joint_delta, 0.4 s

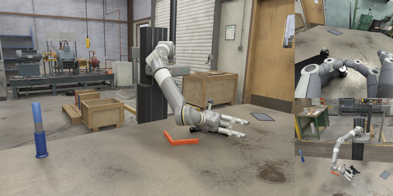R joints 48 94 43 50 -14 98 -71, 674 -73 63, 6 95 -29, 100 -5 7, 1, tips 0 -14 158, 30 105 171, 0 11 160, -30 110 169. Torso joints 797. Base. Camera 1328 -952 426, -83 52 -22, 53 85 0

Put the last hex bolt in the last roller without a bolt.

R497508498492498502496499t500503498i500500501m500496498r500504496 B500500500
